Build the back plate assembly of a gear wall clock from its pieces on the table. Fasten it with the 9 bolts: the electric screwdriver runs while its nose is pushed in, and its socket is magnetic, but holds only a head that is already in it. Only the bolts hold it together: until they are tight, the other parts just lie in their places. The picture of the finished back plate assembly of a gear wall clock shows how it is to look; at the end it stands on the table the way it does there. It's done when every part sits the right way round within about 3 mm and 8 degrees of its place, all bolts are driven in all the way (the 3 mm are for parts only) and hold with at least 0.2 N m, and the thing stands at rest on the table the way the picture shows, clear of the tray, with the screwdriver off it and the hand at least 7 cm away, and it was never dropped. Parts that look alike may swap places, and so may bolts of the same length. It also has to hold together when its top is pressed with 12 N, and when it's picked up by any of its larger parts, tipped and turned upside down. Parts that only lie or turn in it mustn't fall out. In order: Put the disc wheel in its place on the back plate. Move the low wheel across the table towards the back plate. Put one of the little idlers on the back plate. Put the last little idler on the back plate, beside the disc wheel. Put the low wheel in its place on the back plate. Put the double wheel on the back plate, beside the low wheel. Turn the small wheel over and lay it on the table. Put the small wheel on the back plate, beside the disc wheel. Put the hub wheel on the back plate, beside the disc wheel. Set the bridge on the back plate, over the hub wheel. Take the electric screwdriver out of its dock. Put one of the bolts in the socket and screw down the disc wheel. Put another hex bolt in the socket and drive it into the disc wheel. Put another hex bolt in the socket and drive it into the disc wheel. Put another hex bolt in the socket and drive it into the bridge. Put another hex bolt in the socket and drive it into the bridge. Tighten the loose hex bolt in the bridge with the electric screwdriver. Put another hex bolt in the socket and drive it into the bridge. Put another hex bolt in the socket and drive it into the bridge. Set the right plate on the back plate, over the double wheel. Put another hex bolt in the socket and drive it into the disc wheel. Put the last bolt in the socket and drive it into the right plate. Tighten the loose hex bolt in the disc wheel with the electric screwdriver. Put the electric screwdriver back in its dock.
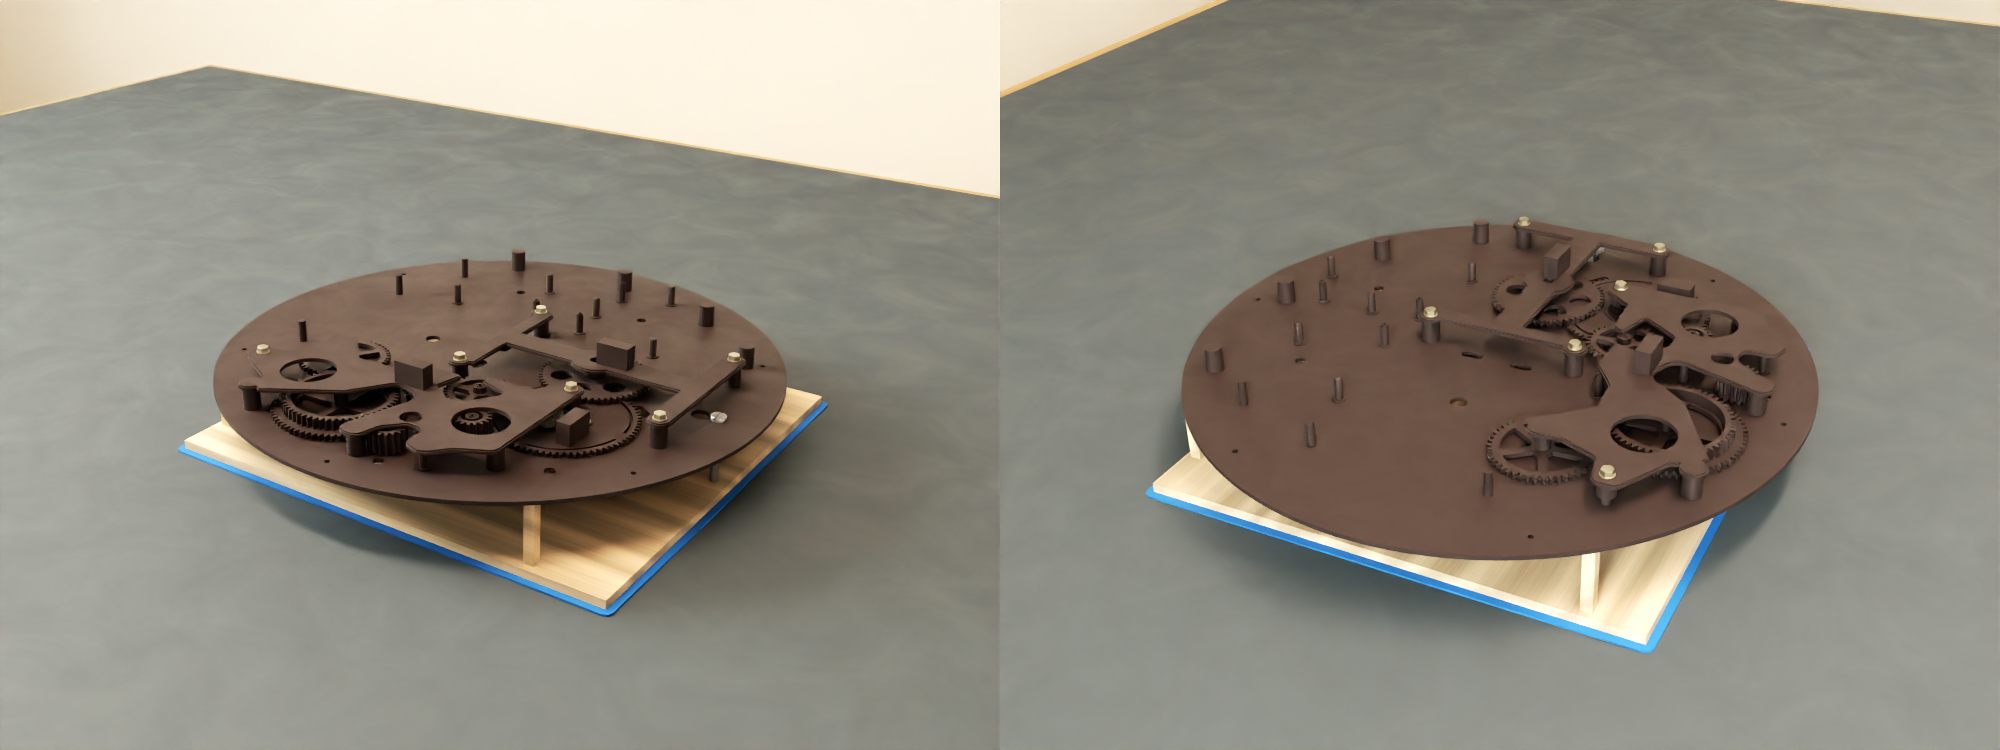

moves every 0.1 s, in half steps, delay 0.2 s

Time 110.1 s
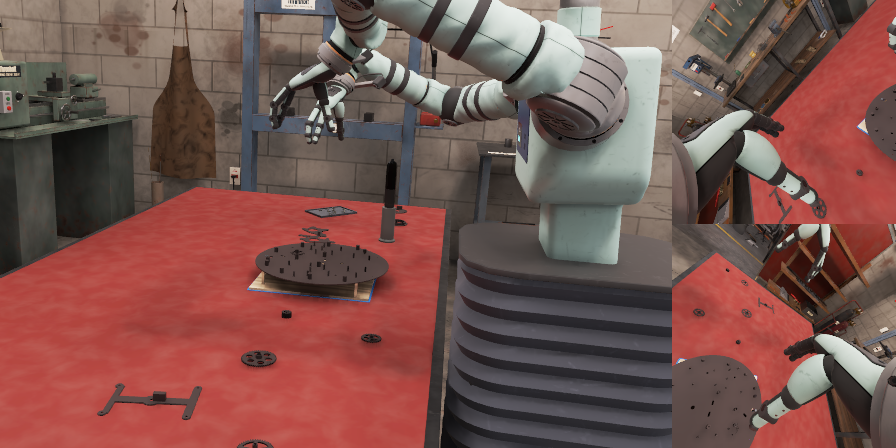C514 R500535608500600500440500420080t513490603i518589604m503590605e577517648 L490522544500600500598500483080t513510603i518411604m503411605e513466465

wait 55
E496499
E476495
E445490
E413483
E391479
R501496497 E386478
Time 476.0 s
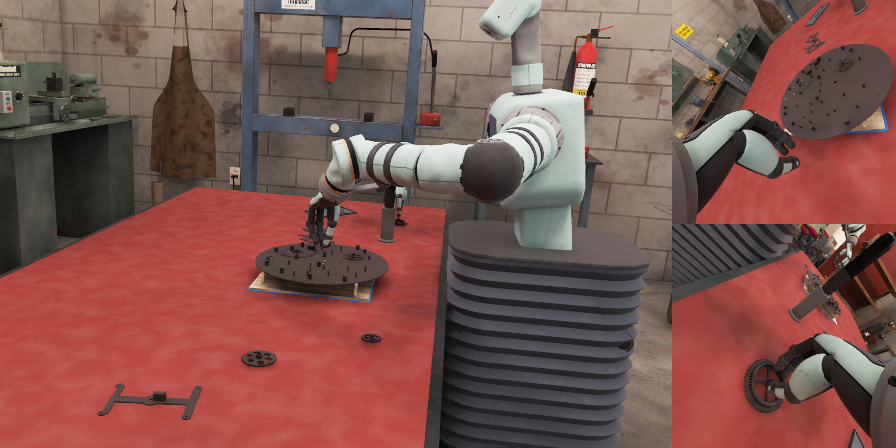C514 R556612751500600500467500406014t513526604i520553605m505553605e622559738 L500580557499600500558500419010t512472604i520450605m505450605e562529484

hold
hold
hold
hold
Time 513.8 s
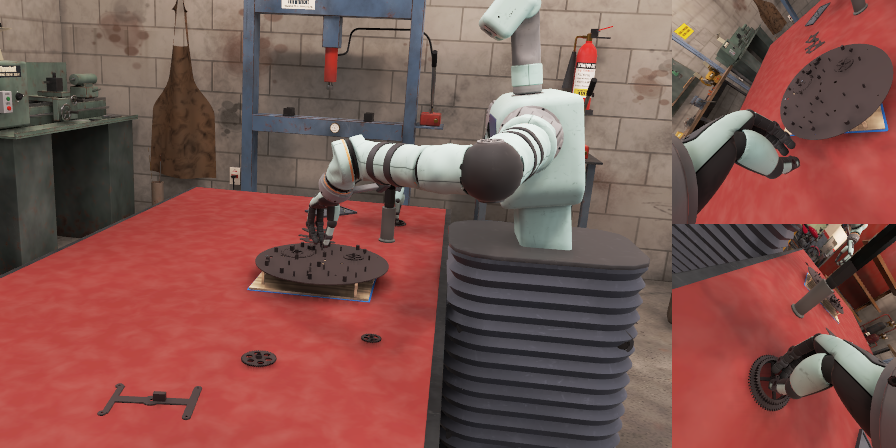C514 R555614751500600500467500405005t513531605i520548605m505549605e620559738 L500580557499600500558500419010t512472604i520450605m505450605e562529484

Rt500500499m500495500
Rt500506499i499499499m500500499
Ri499500499m500501500
Ri499499499m500501500
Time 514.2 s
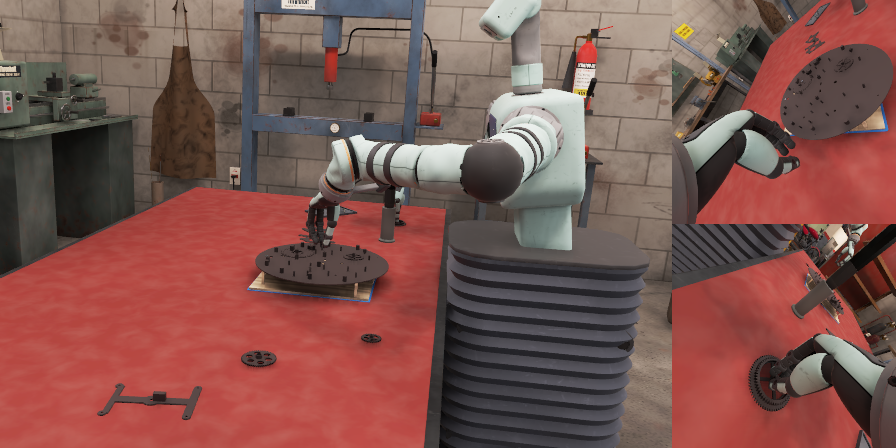C514 R555614751500600500467500405000t512531605i520543606m505544605e620559738 L500580557499600500558500419010t512472604i520450605m505450605e562529484

R500496500
hold
R502496500i501502500
R502496500
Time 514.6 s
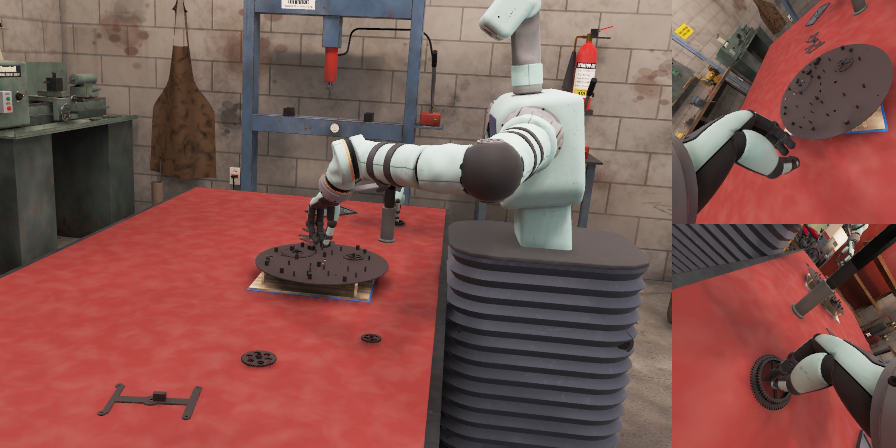C514 R555614751500600500467500405000t512533605i519540605m505546605e620559738 L500580557499600500558500419010t512472604i520450605m505450605e562529484

hold
Rt501503499
hold
hold
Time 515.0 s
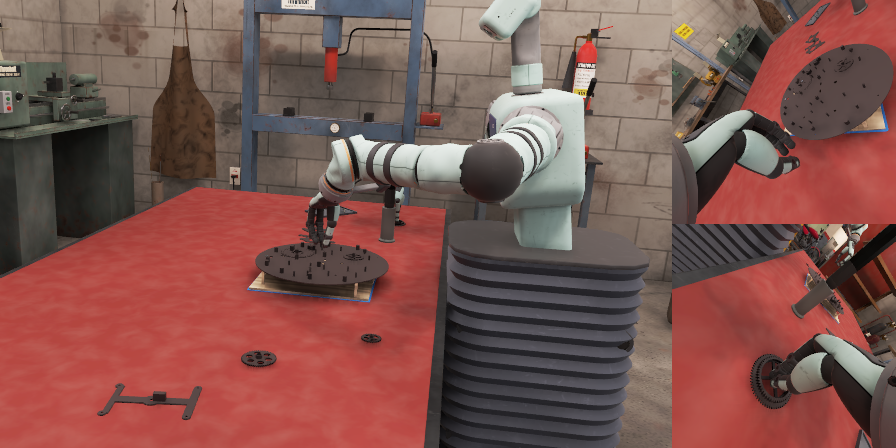C514 R555614751500600500467500405000t512534605i519540605m505546606e620559738 L500580557499600500558500419010t512472604i520450605m505450605e562529484

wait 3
R502496500
R502488500
R504478497
R504474497
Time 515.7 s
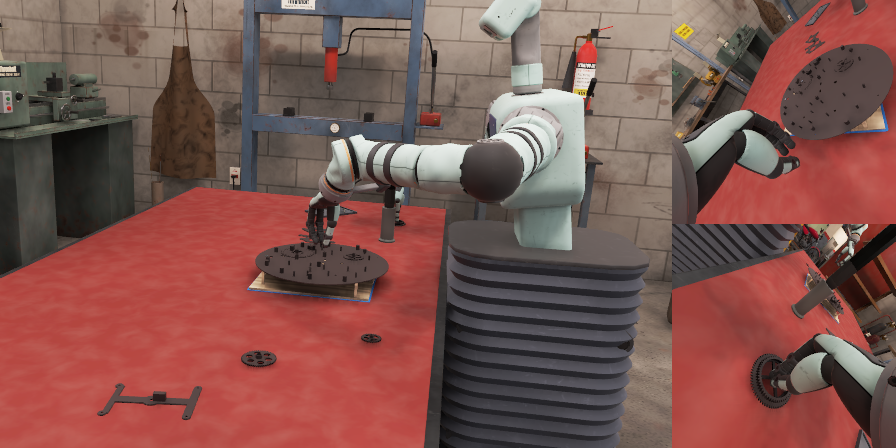C514 R555614752500600500467500405000t513535605i519540605m505546606e621559738 L500580557499600500558500419010t512472604i520450605m505450605e562529484

R502474500
hold
hold
R502496498
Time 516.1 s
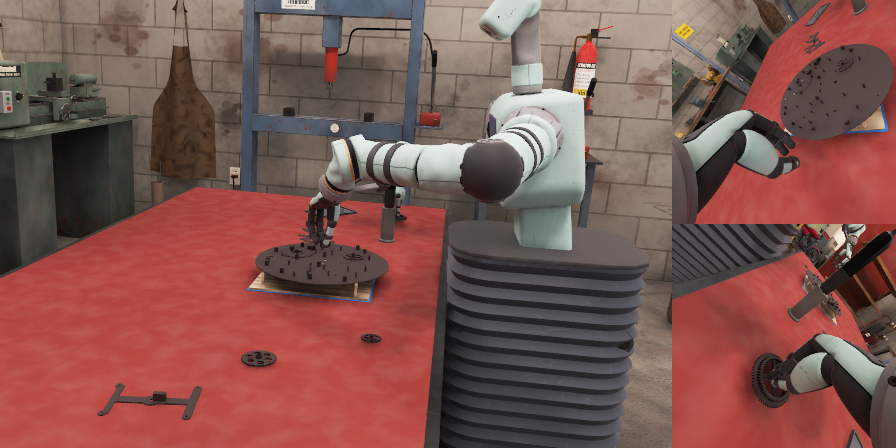C514 R555609751500600500467500406000t513535605i519540605m505546606e622556739 L500580557499600500558500419010t512472604i520450605m505450605e562529484

hold
hold
Rt500504499m500497499
Ri500502500
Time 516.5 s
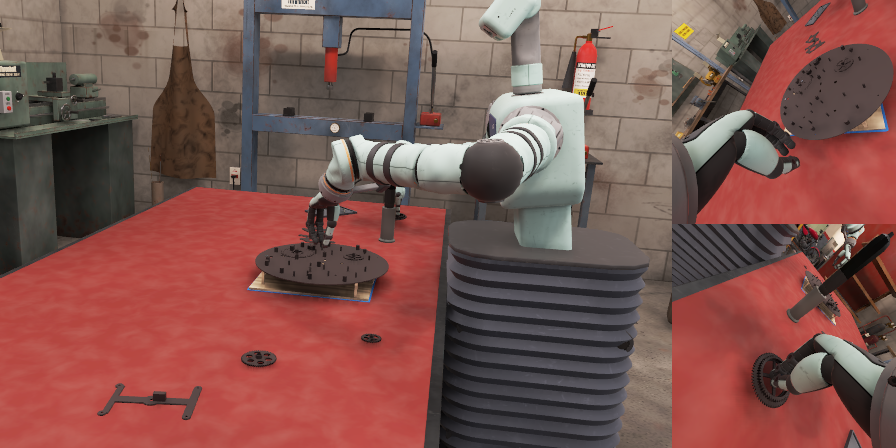C514 R555609751500600500467500405000t513535605i519540605m505546606e622556739 L500580557499600500558500419010t512472604i520450605m505450605e562529484

hold
hold
hold
hold
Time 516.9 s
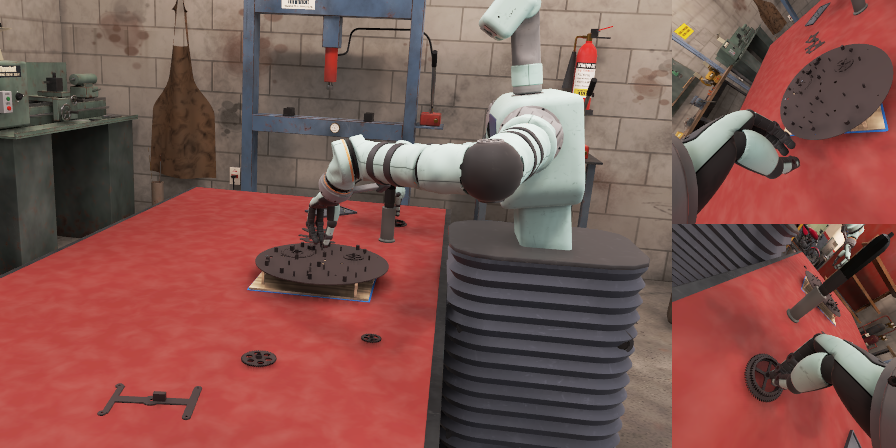C514 R555609751500600500467500405000t512537604i519539604m505545605e622556739 L500580557499600500558500419010t512472604i520450605m505450605e562529484

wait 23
Ri501501500
hold
hold
hold
hold
R504498499
hold
hold
hold
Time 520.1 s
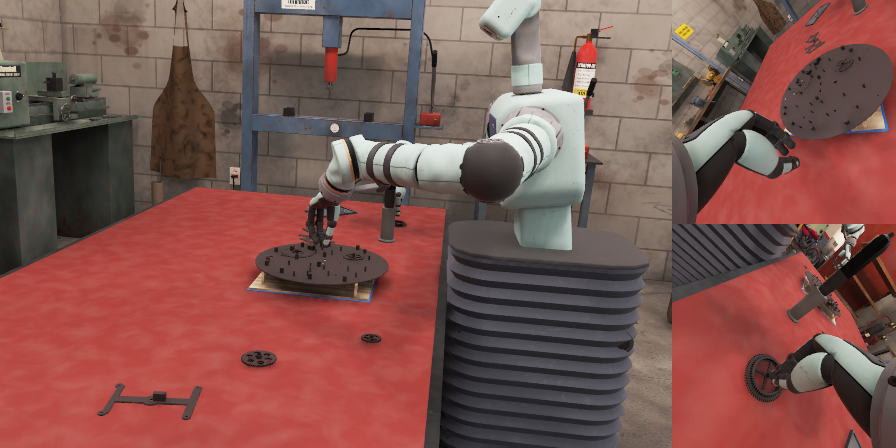C514 R555609751500600500467500405000t512536604i519538604m505545605e622556739 L500580557499600500558500419010t512472604i520450605m505450605e562529484

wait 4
Rt501501500i501504501m500500499
Rt501496500i502508502m500504500
Rt500491500i502513502m500507500
Rt500490500i501513501m500508500
Rt500492500
hold
hold
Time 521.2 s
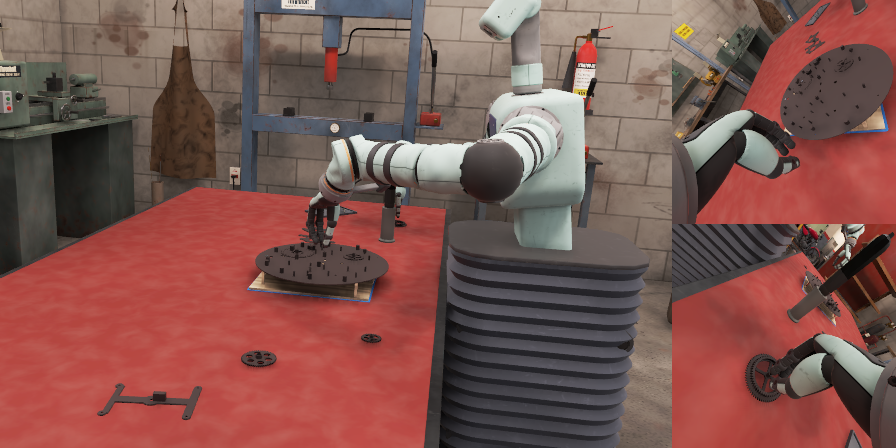C514 R555609751500600500467500405010t512528604i520550606m505552605e622556739 L500580557499600500558500419010t512472604i520450605m505450605e562529484

hold
hold
R500496500
hold
hold
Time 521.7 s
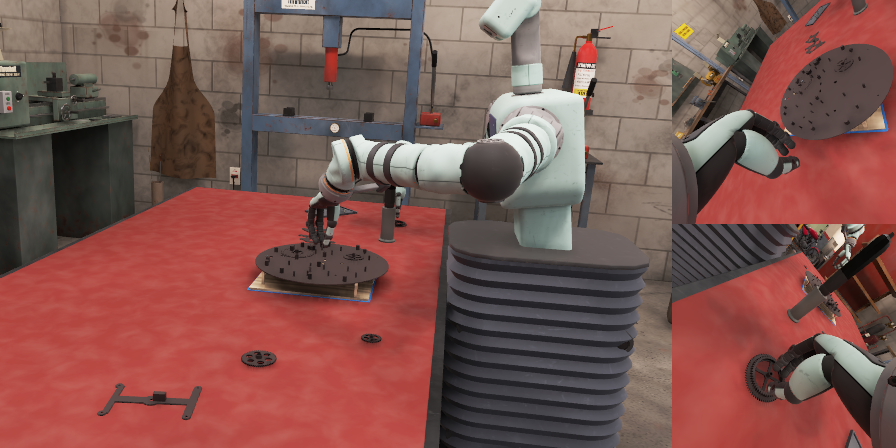C514 R555609751500600500467500405015t513526604i520553606m505553605e622556739 L500580557499600500558500419010t512472604i520450605m505450605e562529484

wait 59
R499498496
R500498488502502502500
R502498484
R504498485
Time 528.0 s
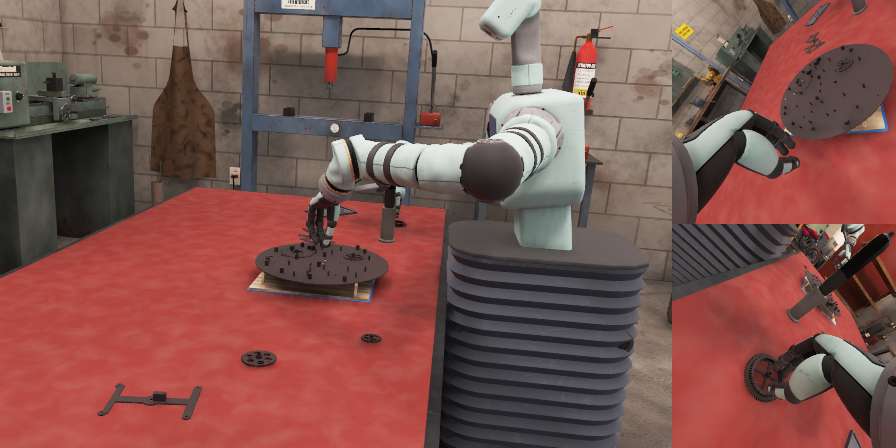C514 R555609751500600501467501406015t513526604i520553606m505553605e623556739 L500580557499600500558500419010t512472604i520450605m505450605e562529484

R503500492
R501500496
R502498498
hold
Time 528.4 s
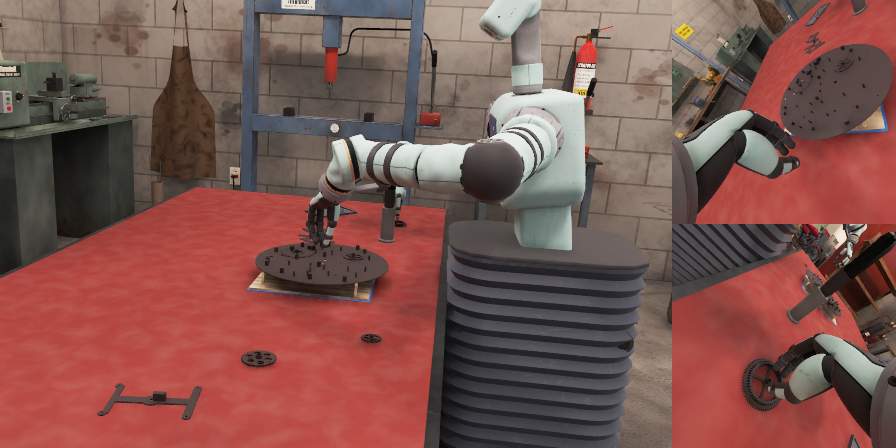C514 R555610749499600501467501406015t513526604i520553606m505553605e624557739 L500580557499600500558500419010t512472604i520450605m505450605e562529484

hold
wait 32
R500506498
R500516498498500498500
R500518500
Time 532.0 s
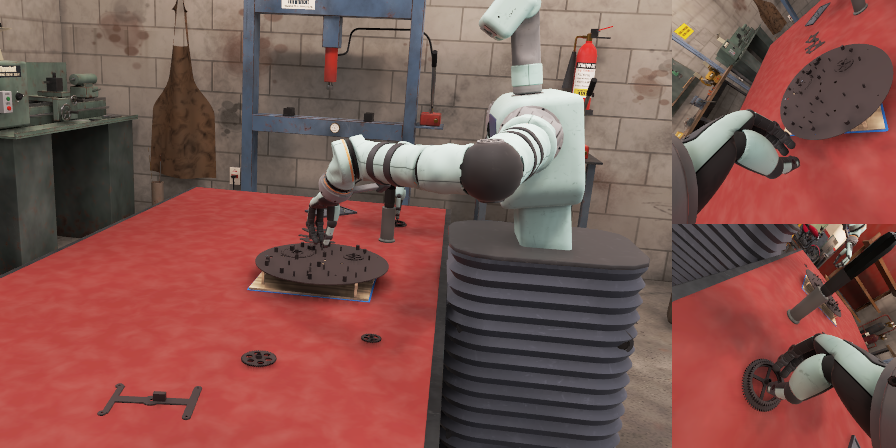C514 R555611748499600501467501406015t513526604i520553606m505553605e624558738 L500580557499600500558500419010t512472604i520450605m505450605e562529484

R500514502
R502508500
hold
hold
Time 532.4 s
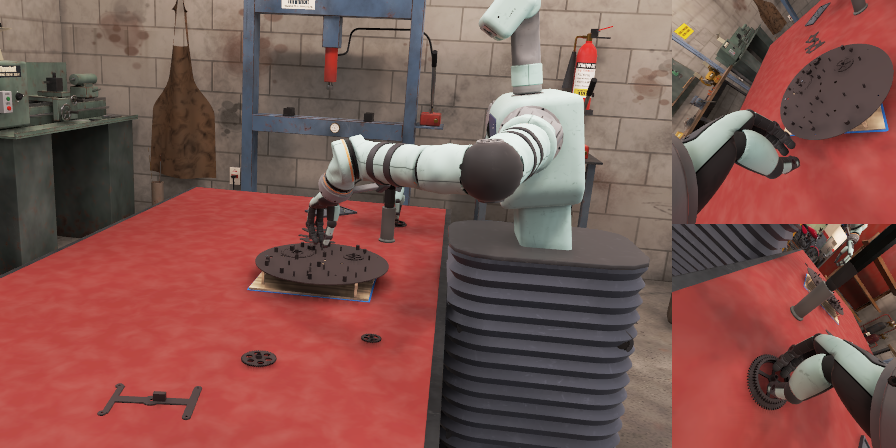C514 R554614749500600500467500406015t513526604i520552606m505553605e622559738 L500580557499600500558500419010t512472604i520450605m505450605e562529484

hold
hold
Ri499501499
hold
hold
Ri500501500
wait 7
Rt500503500i501498500m500497500
Rt500504500i501497500m500496500
R500498500502500502500t500505500m500496500
